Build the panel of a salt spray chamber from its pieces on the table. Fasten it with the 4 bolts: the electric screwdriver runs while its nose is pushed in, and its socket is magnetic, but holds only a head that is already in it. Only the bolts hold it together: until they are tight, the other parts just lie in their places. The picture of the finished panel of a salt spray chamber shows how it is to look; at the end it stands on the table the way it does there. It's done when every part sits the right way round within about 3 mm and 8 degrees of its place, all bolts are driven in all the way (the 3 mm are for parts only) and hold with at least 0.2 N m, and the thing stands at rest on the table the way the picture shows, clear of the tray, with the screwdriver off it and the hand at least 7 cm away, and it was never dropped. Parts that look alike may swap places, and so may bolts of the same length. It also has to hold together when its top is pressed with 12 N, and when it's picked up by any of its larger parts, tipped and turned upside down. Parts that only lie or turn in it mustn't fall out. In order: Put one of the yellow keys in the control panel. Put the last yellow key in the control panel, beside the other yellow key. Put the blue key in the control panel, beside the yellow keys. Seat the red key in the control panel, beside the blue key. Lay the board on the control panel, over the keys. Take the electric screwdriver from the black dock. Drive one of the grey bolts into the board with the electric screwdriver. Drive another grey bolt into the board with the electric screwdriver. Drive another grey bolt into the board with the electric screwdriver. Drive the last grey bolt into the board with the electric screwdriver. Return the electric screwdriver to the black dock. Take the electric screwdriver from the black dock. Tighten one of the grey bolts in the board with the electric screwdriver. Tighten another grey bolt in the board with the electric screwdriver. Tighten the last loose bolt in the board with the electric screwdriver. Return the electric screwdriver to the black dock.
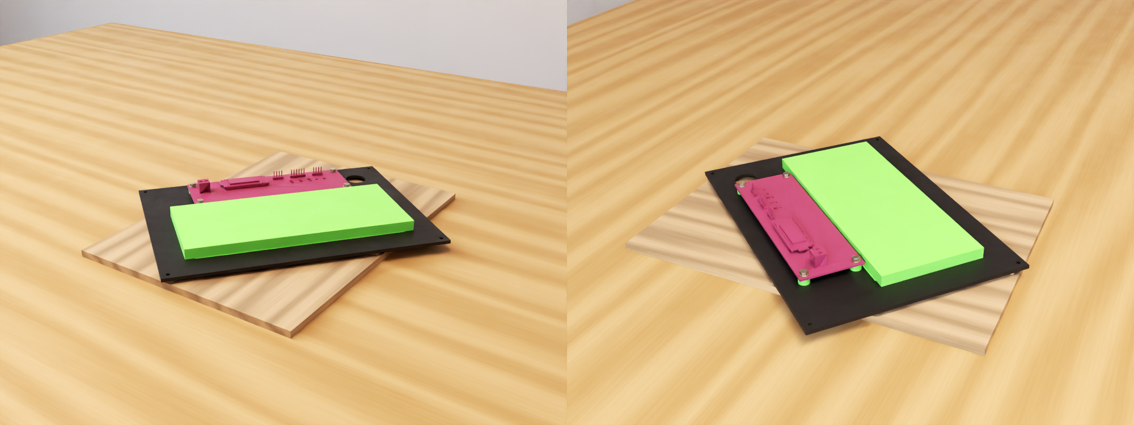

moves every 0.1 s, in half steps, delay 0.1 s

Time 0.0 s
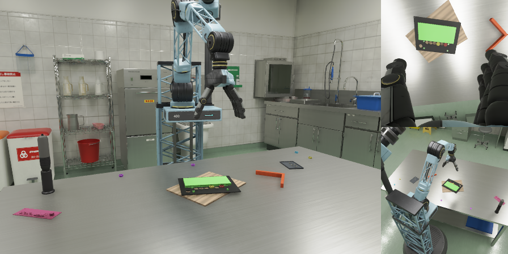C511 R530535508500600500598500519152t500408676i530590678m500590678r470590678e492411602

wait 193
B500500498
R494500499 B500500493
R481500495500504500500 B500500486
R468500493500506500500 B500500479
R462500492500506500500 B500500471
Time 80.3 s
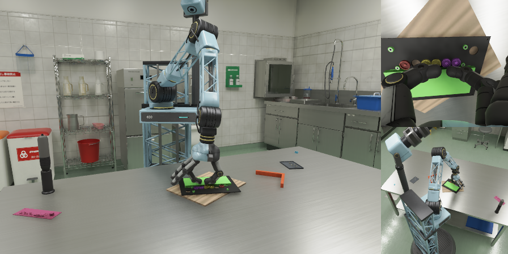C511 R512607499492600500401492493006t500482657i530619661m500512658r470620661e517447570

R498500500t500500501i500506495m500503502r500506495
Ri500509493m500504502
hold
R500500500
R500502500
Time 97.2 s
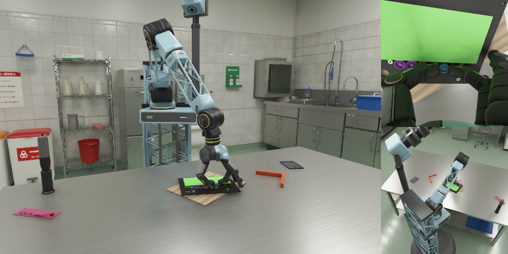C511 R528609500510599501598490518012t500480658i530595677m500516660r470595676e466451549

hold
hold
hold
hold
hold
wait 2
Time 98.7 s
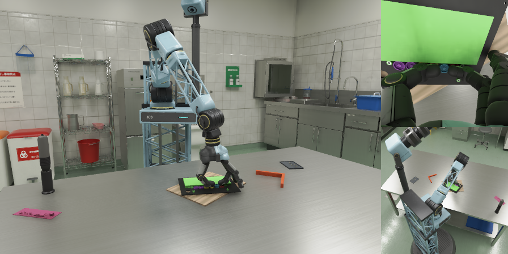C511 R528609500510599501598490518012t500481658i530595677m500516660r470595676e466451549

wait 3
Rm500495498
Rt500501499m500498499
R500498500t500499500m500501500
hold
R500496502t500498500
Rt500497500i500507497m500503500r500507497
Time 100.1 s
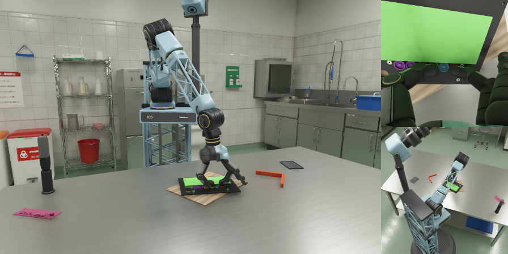C511 R528609500510599501598490518019t500477658i530612667m500520660r470612666e466451549

Ri500509493r500509493
Ri500506495
hold
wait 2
Rt500501500m500499500
R504492499t500504500m500496500
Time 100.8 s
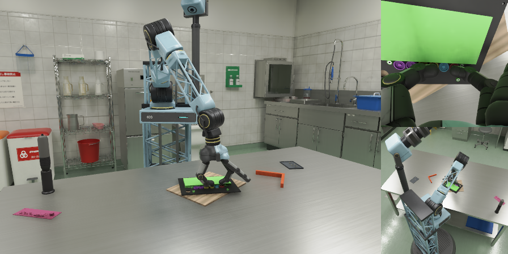C511 R528609500510599501598490518020t500477658i530624657m500520660r470625657e466451549

R508484501500502502500t500505500m500495500
R516486497501502506500t500505500
R523496494499500508500t500501499i500499501m500497498r500498501
R519502493499500506500t500503498i500495504m500495497r500494505
R508500497499500504500i500491508m500495497r500493506
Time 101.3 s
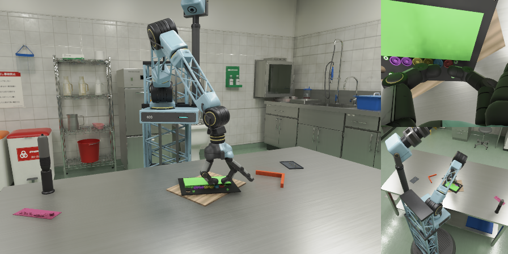C511 R531607499507600502598493517010t500482658i530624657m500516660r470624657e470450550

Rr500492506
Rt500502500i500492506m500497500r500492506
Rt500499502i500507494m500504503r500507494
R500500500m500504503
R500504500t500499501
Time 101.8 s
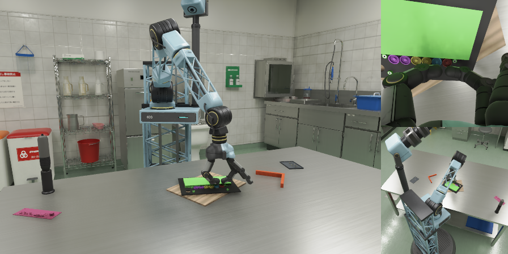C511 R532607499505600501598495517005t500484657i530618663m500512659r470618662e472450550

R498506500
R498506500r500501499
R498504502
R498506502
R498506500
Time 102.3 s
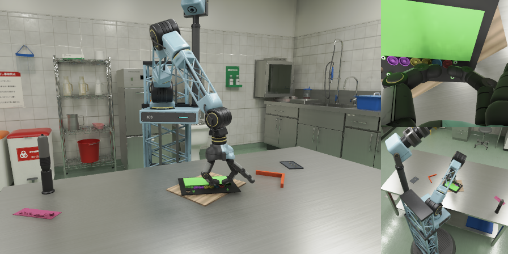C511 R532608499505600501598495517008t500483658i530624658m500515660r470625657e473451550

R500506500
R500504502
R500504502
Rt500499501
hold
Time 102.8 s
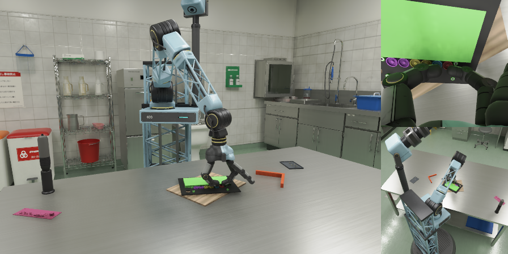C511 R532609499505600501598495517008t500483657i530624657m500515660r470625657e473452549

hold
Rt500499500m500502500
R494490501t500495500m500505500
R488482502t500494500m500507500
R482478503
R480484503
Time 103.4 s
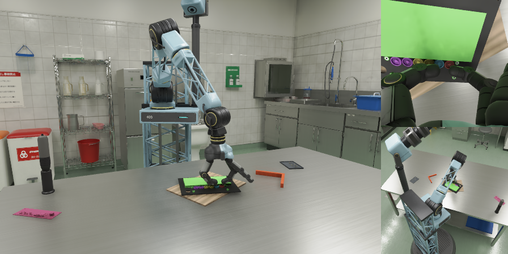C511 R530607500505600501598495517017t500479658i530624657m500519660r470625657e472450550

R488490502
Rt500499500
R500500500
hold
hold
hold
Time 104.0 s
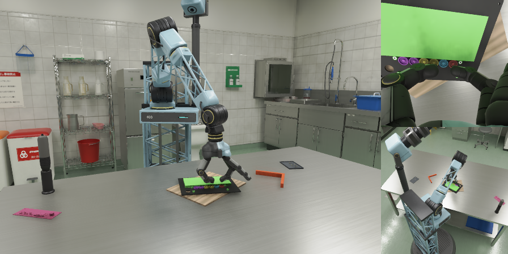C511 R528605500505600501598495517022t500477658i530624657m500522660r470625657e470448551

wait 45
R498500500t500501500m500499500
R485496492500506500500m500498499
R465492481500514500500t500503499i500498502m500495498r500496504
R438488469500524500500t500504499i500493506m500494498r500493506
R419488460500534500500i500491508m500495498r500493506
R408486454500538500500t500503499i500491507m500496499r500492506
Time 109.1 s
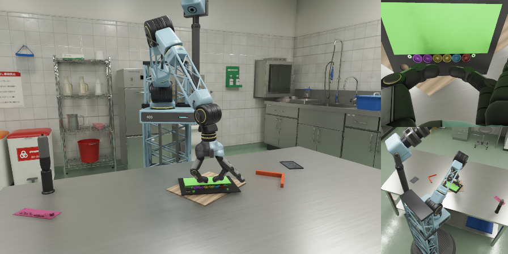C511 R519604495505600500600495505014t500479657i530621661m500517659r470621661e466447551

R405486452500538502500t500499501i500505495m500503502r500505495
R401486453500538502500i500509492r500507494
R400488455500538500500i500513489
R396490458500538500500i500510491
R398494460500538502500i500505496
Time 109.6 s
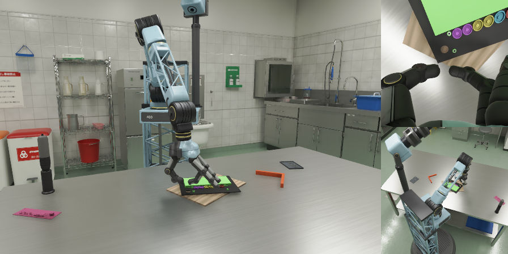C511 R493600483505600499595495470016t500479658i530621660m500519660r470624657e455446552

R403496463500538502500i500503497
R401498463500536500500
R397496462498536500500i500501499
R397494462498536500500
R399494466500536502500
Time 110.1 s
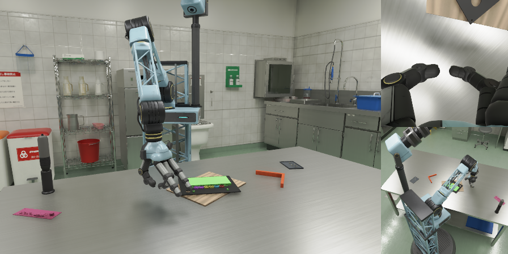C511 R469599473504600498581495442017t500479658i530625657m500519660r470625657e444447552

R400496470500538500500
R398500472498538500500
R398500472498536500500
R396502472498534500500e457520497
R394502472500534500500
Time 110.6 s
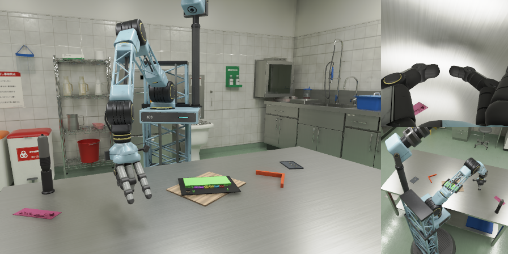C511 R440599464503600496554495416017t500479658i530625657m500519660r470625657e434450551

R392506473498536500500
R394510470498536500500
R396510472498536500500
R394508472498536500500
R395506474498534500500
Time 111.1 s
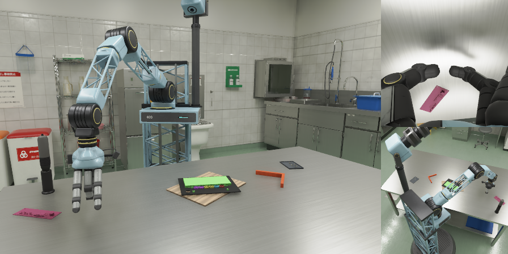C511 R412601456502600495524495403017t500479658i530625657m500519660r470625657e424458549

R393508477498534500500
R393508479498534500500
R396510480496534501500
R400512482496534501500
R406514483498532500500
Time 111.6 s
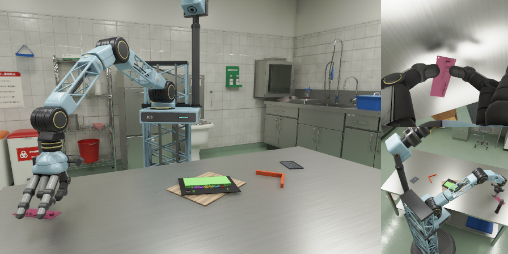C511 R384603450500600493492493401017t500479658i530625657m500519660r470625657e414469547

R434524490498522500500
R469532495498510500500
R492524499
hold
hold
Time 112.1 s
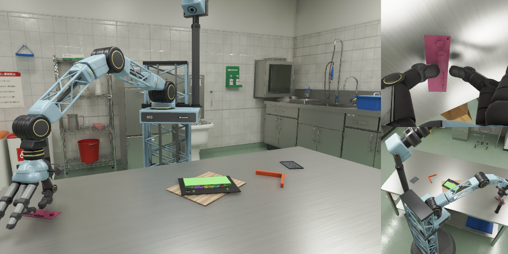C511 R372609448500600493479493402017t500479658i530625657m500519660r470625657e408480545

hold
hold
R500500500
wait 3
R500502502
R500506502500500502500
R500508502
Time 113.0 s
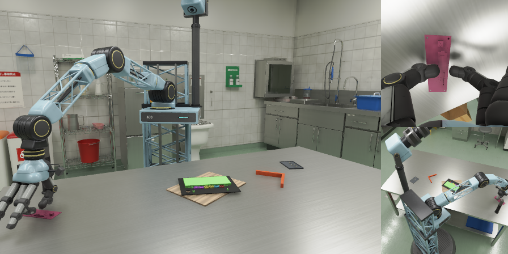C511 R372609448499600492479492402017t500479658i530625657m500519660r470625657e408479545

R500510502
R501512504
R501512504
R502512502
R502510500
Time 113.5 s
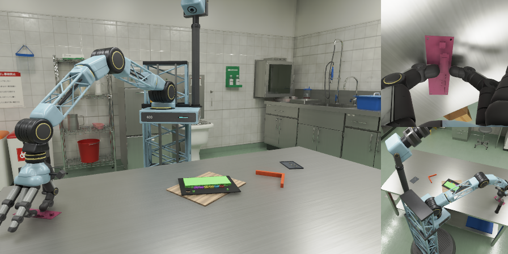C511 R372612449498600493479492402017t500479658i530625657m500519660r470625657e408480545

hold
R500504500
R500500500
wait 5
Rt500501500m500499500
Rt500504500m500495500
Rt500505500
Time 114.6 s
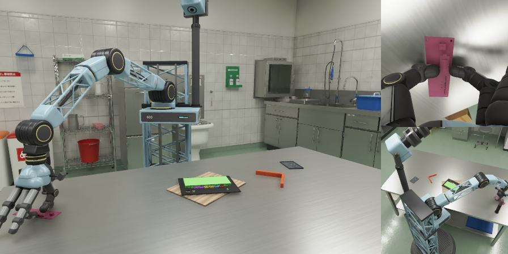C511 R372613449498600493479492402016t500479658i530625657m500519660r470625657e409481545

Rm500495500
Rt500504500m500495500
Rt500500499i500499501m500497498r500499501
Rt500502498i500495504m500494496r500494505
Rt500504497i500493506m500491494r500493506
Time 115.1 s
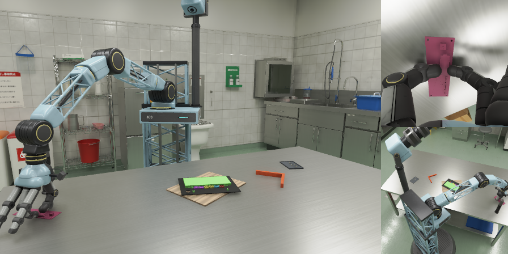C511 R372613449498600493479492402010t500482658i530625657m500515661r470624657e409481545

R500500500i500493506r500493506
R500488502t500505497i500492506m500490495r500492506
R500474502i500492506r500492506
R500464500i500492506r500492506
R500466500t500506497i500492505r500492505
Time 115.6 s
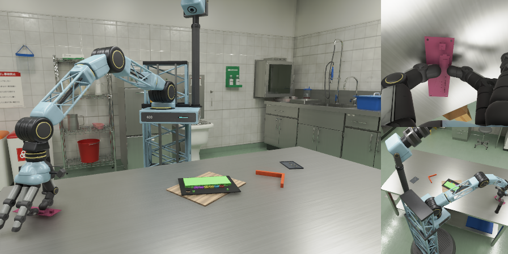C511 R372609449498600492479492402010t500481658i530613666m500515660r470613666e409479545

R500478500i500492505r500492505
Ri500493504r500492505
Ri500492504m500491496r500492504
Rr500494503
Ri500494503
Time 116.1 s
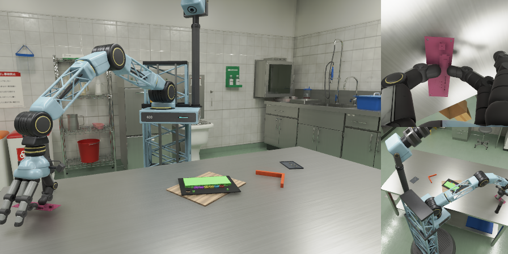C511 R372606449498600492479492402010t500481658i530603672m500514660r470603673e409476546

Ri500494503r500496502
Rm500491495r500496502
hold
Rr500497501
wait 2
R512498502
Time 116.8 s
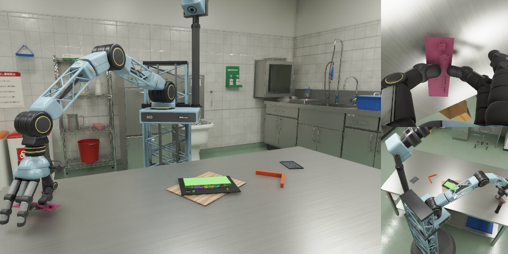C511 R372606449498600493479492402010t500481658i530595676m500514660r470594677e409476546

R531494505500498500500
R558488509500496502500
R583484511502494502500
R599486512502494500500
R603488514502494500500
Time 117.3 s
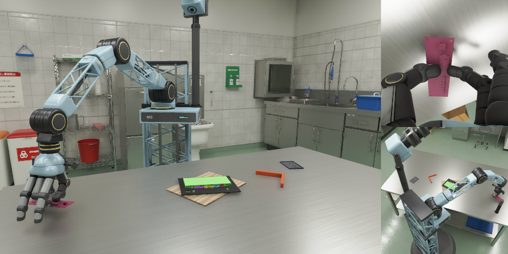C511 R386604451498600493482493402010t500481658i530595676m500514660r470594677e415470546

R604488516502494500500
R606488517502494498500
R606488517502494498500
R604488520502494500500
R602488520502492500500
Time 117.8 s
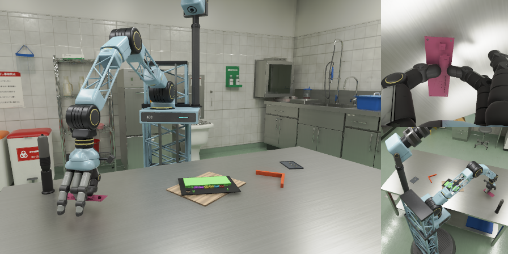C511 R414601455499600494488493401010t500481658i530595676m500514660r470594677e429459547

R601486520502492500500
R599488521502494500500
R601488522500494500500
R603492526502494500500
R604496528502494498500
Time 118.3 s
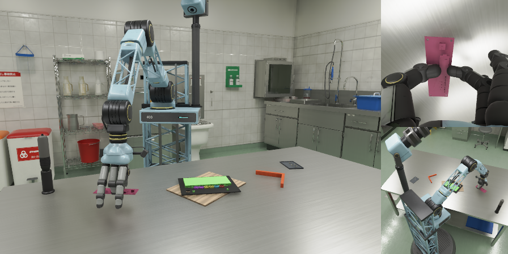C511 R441598461499600494494494400010t500481658i530595676m500514660r470594677e444450550

R604500530502494498500
R602502532502494500500
R602500532502492500500
R601500534502492500500
R599502535502494500500
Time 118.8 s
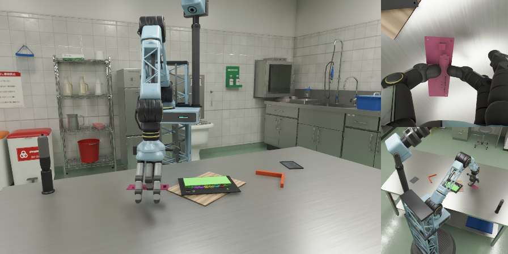C511 R468598470500600495500495400009t500481658i530595676m500514660r470594677e459445552

R601504534500494500500
R599506537500494500500
R597504537502494500500
R595504539502492500500
R598508541500492500500
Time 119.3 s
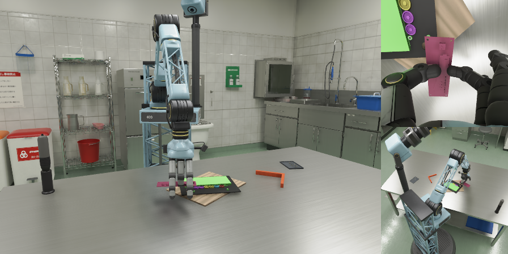C511 R491599479500600496505496400009t500482658i530595676m500514660r470594677e474443556

R598508543500494500500
R598508543502494500500
R592512540502494500500
R583518537500494500500
R559524527
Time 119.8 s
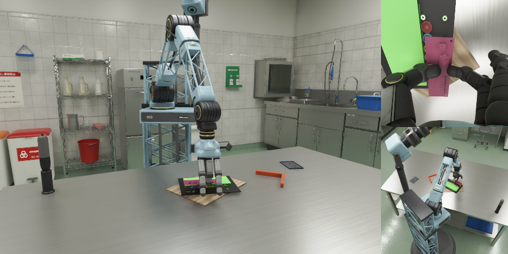C511 R519602491500600496511496401009t500482658i530595676m500514660r470594677e489442560

R529528514500498498500
R507524503
hold
hold
hold
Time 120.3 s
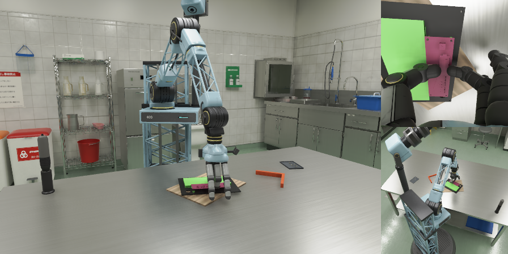C511 R525607493500600496513496401009t500482658i530595676m500514660r470594677e494445559

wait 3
Rm500492496
hold
hold
R500502500
R500506500
R500510498
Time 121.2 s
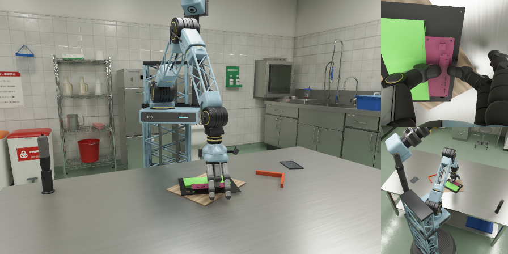C511 R525607493501600496513496401009t500482658i530595676m500514660r470594677e494445559

R500510500
hold
hold
Rt500506496
hold
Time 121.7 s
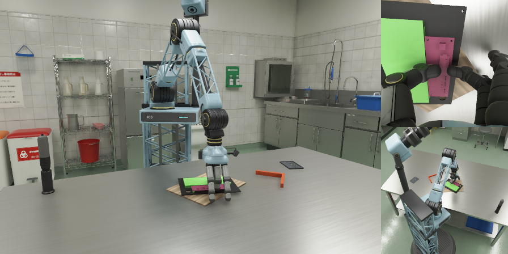C511 R525609493501600496513496401009t500482658i530595676m500514660r470594677e495447559

hold
hold
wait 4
R498500500
hold
R498500498498500500500
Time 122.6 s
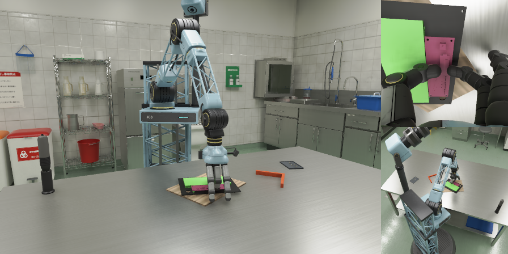C511 R525609493501600496513496401009t500482658i530595676m500515661r470594677e495447559

R500500500
hold
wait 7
Rt500504498m500494497
Rt500501499m500498499
Rt500499500m500501500
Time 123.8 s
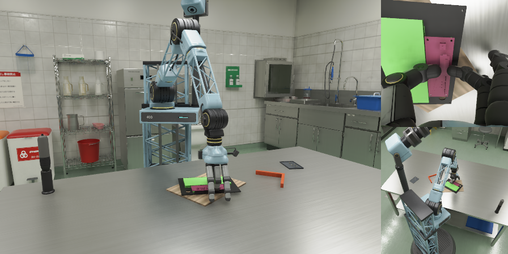C511 R524609493500600495513495401009t500482658i530595676m500515661r470594677e495446559

R500498498
Rt500498500m500502500
R498498500t500497500i500505497m500503500r500506497
Ri500516491m500504500r500516492
Ri500522487r500517491
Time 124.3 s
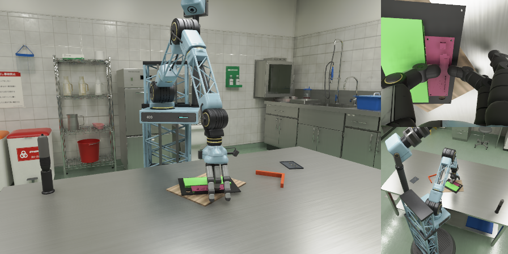C511 R524608493500600495513495401013t500480658i530595676m500516661r470595676e495446559

Ri500520488r500516490
Ri500514490r500514490
Ri500509493m500500499r500513490
Ri500506495r500510492
hold
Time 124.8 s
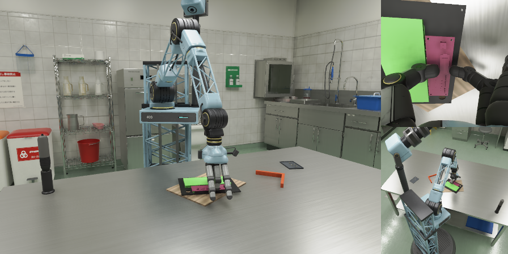C511 R524608493500600495513495401017t500479658i530621661m500519661r470619662e495446559

Ri500502498
hold
Rr500501499
Ri500502498
Ri500503497
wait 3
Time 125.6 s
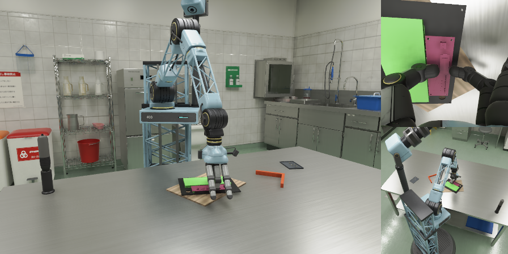C511 R524608493500600495513495401017t500478658i530622659m500519660r470625657e495446559

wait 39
R500496500
R500486500
R500474500
R500462500
R500458498
R500464498
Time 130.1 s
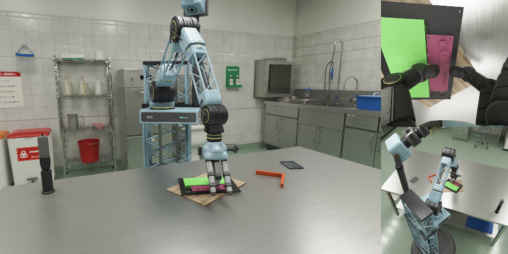C511 R524604493500600495513495401017t500478658i530622659m500519660r470625657e494443561

R500476500
R500488500
hold
hold
hold
hold
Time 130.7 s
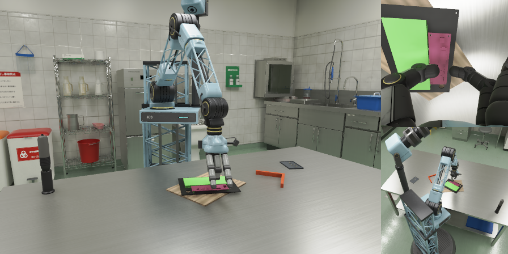C511 R524598493500600495513495401017t500478658i530622659m500519660r470625657e493440563

Rt500496505i500501499m500505505r500497503
Rt500479517i500493506m500522516r500488510
Rt500452522i500484512m500549521r500476517
Rt500440515i500474516m500557514r500471518
Rt500447504i500479512m500550503r500476513
Rt500467496i500486507
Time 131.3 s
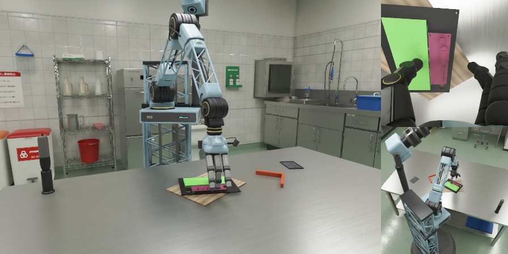C511 R524598493500600495513495401115t500432681i530603673m500570681r470600674e493440563

Rt500484495i500492503m500514497
hold
Rt500497499
hold
Ri500499500
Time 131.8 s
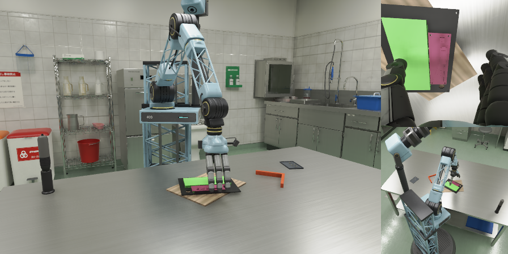C511 R524598493500600495513495401152t500408676i530591678m500590678r470591678e493440563

hold
hold
R494498501502498502500t500503500i500498500m500498500r500497500
R478494500505488505500t500506500i500494500m500494500r500493500
R455488499508476511500t500509500i500491500m500491500r500491500
R433480499511464517500t500510500i500490500m500490500r500490500
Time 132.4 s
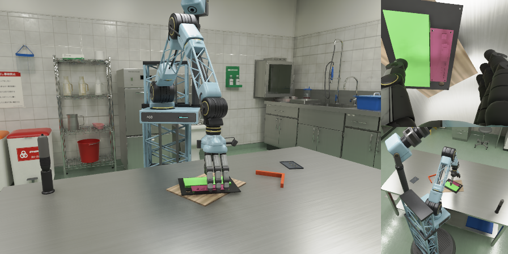C511 R521597493498600497519498402151t500411676i530586678m500586678r470586679e492440563

R415474500515454520500t500510500i500490500m500490500r500490500
R407468499520450521500t500509500i500490500m500489500r500489500
R404468497522450521500t500507500i500489500m500489500r500489500
R404470497522450521500t500506500i500489500m500489500r500490500
R404472497524450522500t500506500i500489500m500489500r500489500
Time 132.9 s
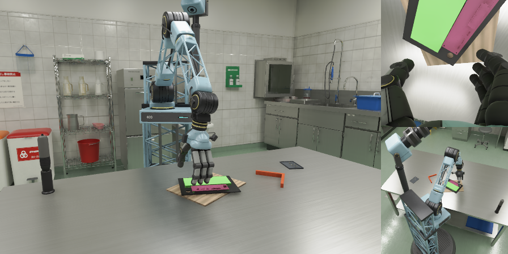C511 R501591493482598507553515417124t500423677i530572678m500571678r470571679e484438562

R402472497528452522500t500507500i500489500m500489500r500489500
R402474497530452522500t500508500i500489500m500489500r500489500
R400478498532452521500t500509499i500489500m500489500r500489500
R402480496534454521500t500509499i500488500m500489500r500489500
R402480496535456519500t500510500i500490500m500490500r500490500
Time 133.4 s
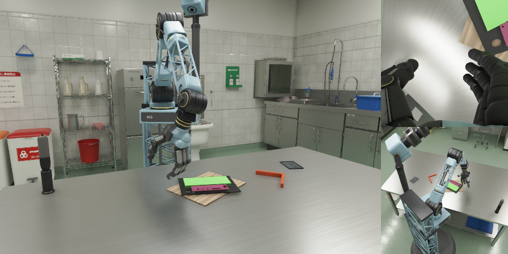C511 R472583492457589517579546459096t500434676i530554678m500554678r470554678e477440559

R398480498535458519500t500510500i500495500m500495500r500495500
R399478500537458518500t500511500i500497500m500497500r500496500
R399478500540460520500t500510500
R400480496544462519500t500499500
R400480496546464519500t500501500i500497500m500497500r500497500e478530475
